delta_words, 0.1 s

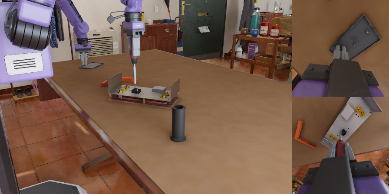R -51 198 1051, 0 100 0, 44 0 -90, 28. L -391 365 1614, -1 100 3, 98 0 20, 7. Base. Camera 1155, -1 35 94, 100 2 0

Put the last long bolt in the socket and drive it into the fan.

R left 1 down 3 near 1 close 28 L right 0 open 2 B500500500
